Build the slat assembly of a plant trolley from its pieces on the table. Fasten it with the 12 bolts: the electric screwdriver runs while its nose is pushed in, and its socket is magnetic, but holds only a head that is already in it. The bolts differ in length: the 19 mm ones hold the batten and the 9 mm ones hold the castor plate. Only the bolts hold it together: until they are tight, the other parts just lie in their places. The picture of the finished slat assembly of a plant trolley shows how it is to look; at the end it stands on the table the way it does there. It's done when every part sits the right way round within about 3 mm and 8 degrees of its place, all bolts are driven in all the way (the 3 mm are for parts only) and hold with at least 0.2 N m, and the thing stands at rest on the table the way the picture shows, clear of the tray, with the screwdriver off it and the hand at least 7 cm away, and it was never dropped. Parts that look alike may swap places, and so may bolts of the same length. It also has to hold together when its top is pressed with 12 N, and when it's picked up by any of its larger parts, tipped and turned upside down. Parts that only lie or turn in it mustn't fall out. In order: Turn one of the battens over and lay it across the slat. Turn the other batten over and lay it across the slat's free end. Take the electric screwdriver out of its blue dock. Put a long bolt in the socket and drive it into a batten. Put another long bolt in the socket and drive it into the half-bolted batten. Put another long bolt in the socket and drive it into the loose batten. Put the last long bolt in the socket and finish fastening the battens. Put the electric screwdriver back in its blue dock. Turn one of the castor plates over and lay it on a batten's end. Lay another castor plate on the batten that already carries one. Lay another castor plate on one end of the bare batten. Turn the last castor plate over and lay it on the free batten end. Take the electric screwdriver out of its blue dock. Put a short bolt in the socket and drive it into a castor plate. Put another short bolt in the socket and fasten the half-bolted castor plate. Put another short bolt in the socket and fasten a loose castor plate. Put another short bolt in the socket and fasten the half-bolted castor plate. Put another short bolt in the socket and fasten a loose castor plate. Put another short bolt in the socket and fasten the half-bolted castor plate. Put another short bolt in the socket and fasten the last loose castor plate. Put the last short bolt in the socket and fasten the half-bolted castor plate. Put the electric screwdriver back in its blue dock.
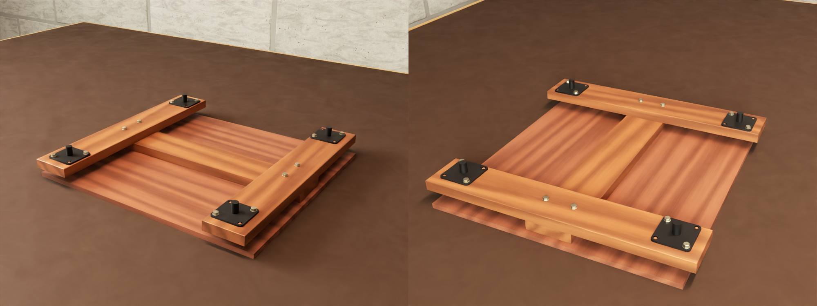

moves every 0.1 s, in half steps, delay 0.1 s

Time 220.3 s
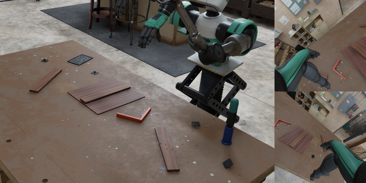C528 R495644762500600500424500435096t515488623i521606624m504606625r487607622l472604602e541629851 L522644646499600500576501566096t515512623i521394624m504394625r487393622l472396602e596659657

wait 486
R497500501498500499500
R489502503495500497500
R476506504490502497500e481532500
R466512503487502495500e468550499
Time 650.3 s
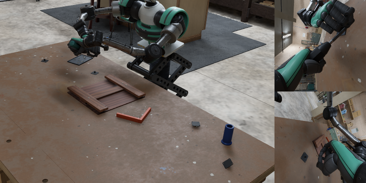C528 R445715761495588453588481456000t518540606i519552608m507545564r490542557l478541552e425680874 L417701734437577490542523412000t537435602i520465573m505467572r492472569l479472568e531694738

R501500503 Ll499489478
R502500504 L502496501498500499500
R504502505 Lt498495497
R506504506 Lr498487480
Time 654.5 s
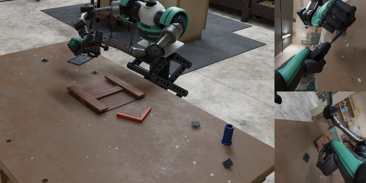C528 R445716762494590457587483453000t518540606i519552608m507545564r490542557l478541552e425679875 L417702734437577489542522412000t537435602i520465573m506467572r491472569l479473568e531694738

hold
hold
hold
Lr499486479
hold
Lt497494496
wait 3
R501498498
R501496498
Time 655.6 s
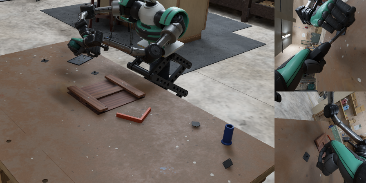C528 R445716762492590457586485452000t518540606i519552608m507545564r490542557l478541552e425678875 L417702734437577489542522412000t537435601i520465572m506467572r492472569l479473568e531694738

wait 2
Lm499491483
hold
Lt497495497
hold
Li502493480
Lt497495498
hold
Lm500491483
R501496498
R502496497499498497500
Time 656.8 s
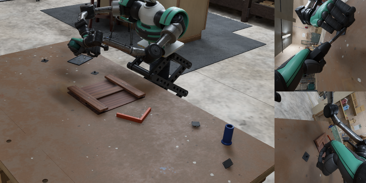C528 R445715761492590457586485452000t518540606i519552608m507545564r490542557l478541552e425678874 L417702734437577489542522412000t537435602i520465572m505467572r492472569l479473568e531694738

R501496498495492492500 Lr498487479
R500498500493488489500
R497500501491488488500i501496497
R498500499496494495500
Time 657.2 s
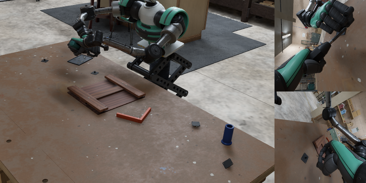C528 R445715761500589454588478457000t518540606i519552608m507545564r490542557l478541552e425680874 L417702734437577489542522412000t537435602i520465572m505467572r491472569l479473568e531694738

R500498500503506507500
R503498499509514512500i500496497 Lt497494496
R502498501511516516500e496466500
R502498501511516516500
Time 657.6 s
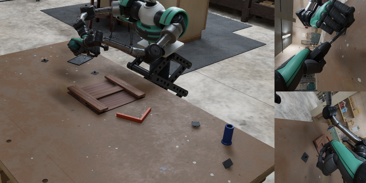C528 R445715761494590457587483453000t518540606i519552608m507545564r490542557l478541552e425679873 L417702734437577489542522412000t537435602i520465572m505467572r491472569l479473568e531694738

R503496499511516516500
R503498499507510511500
R502498501500498500500
R499498502493490491500
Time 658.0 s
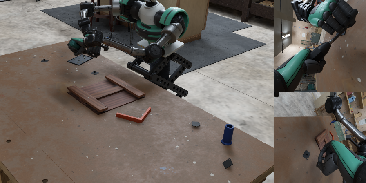C528 R445715761482591464583495445000t518540606i519552608m507545564r490542557l478541552e424673872 L417702734437577489542522412000t537435601i520465572m505467572r491472569l479473568e531694738

R499498502491488488500
R499498502492492490500
R501500503496496495500
R502500504 Lt497495497
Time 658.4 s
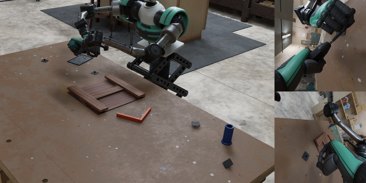C528 R445715761491590458586486451000t518540606i519553608m507545564r490542557l478541552e425677873 L417702735437577489542522412000t537435601i520465572m505467572r491472569l479473568e531694738

R504500505
R504502505 Lm500491483
R504502505 Lr499486480
R504502505
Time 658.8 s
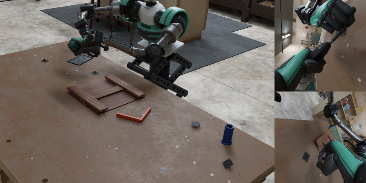C528 R445716762491590458586485451000t518540606i519553608m507545564r490542557l478541552e425677874 L417702735437577489542522412000t537435601i520465572m505467572r491472569l479473568e531694738

Lt497495498
R503502502
hold
hold
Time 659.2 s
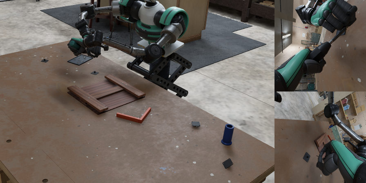C528 R445716762491590458586485451000t518540606i519553608m507545564r490542557l478541552e425678875 L417702734437577489542522412000t537435602i520465572m505467572r492472569l479473568e531694738

hold
hold
Li502492481r498487480
hold
hold
hold
hold
Lt497494496
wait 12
Lt497495497
hold
hold
hold
hold
Lt498495498
hold
hold
R500498500
R498496499499498497500
R498496499
R498496499498496496500
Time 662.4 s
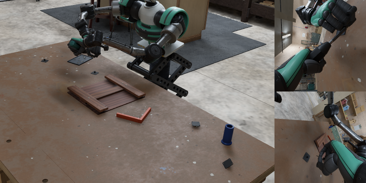C528 R445716762493590458586484452000t518540606i519553608m507545564r490542557l478541552e425678874 L417702734437577489542522412000t537435602i520465572m505467572r491472569l479473568e531694738

R499496497
hold
Lt497494496
hold
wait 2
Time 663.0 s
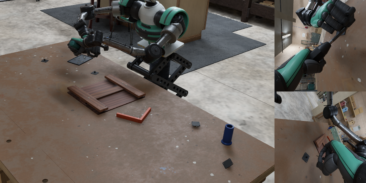C528 R445716761495590457587483454000t518540606i519553608m507545564r490542557l478541552e425679874 L417702734437577489542522412000t537435602i520465572m505467572r491472569l479473568e531694738

hold
hold
hold
hold
hold
R502498501 Lt497495497i501492480
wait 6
Lr499486479
Lt497495498
Li502492480
R500496500
R499494497
R499492497498498496500
R498494499492490490500e501510498
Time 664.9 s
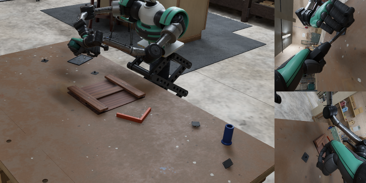C528 R445715761495590457587483454000t518540606i519553608m507545564r490542557l478541552e425679874 L417702734437577489542522412000t537435602i519465572m505467572r492472569l479473568e531694738

R497498501489484484500
R497500501488482481500
R499498502486482480500
R499498502485484482500
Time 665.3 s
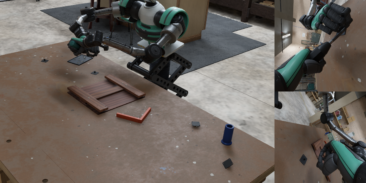C528 R445715760508587451589471464000t518540606i519553608m507545564r490542557l478541552e426683873 L417702735437577489542522412000t537435602i519465572m505467572r492472569l479473568e531694738

R500500500491488488500 Lt497494496
R502500501502500501500
R503500499509512512500t499502499
R503498502512518519500
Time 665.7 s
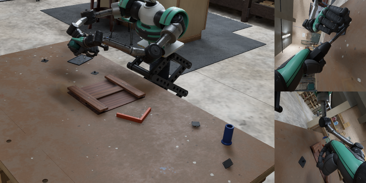C528 R445715760518583447588463472000t518540606i519553608m507545564r490542557l478541552e427686871 L417702734437577489542522412000t537435602i519465572m505467572r492472569l479473568e531694738

R503498502514518520500 Lt497495497
R502496501512518519500e492462509
R502496501511516521500
R502496501512518519500
